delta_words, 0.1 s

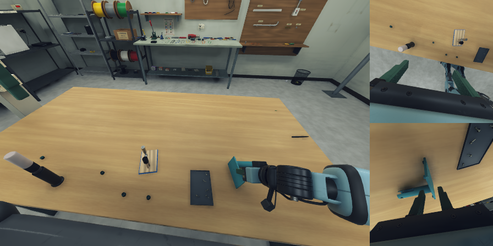R 247 507 236, -17 84 52, -98 -17 -6, 32. L -422 139 246, 0 100 0, 99 0 -10, 110. Base. Camera 601, 0 69 72, 100 0 0

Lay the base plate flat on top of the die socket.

R down 1 L right 0
